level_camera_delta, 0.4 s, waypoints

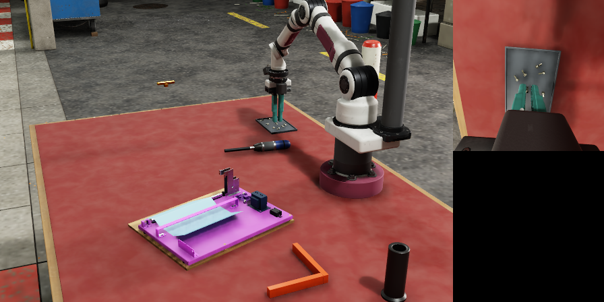R 168 666 1890, 0 100 0, -95 0 -31, 9. Camera 1456, -1 38 92, 100 2 0

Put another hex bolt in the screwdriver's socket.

R501512501500500500501
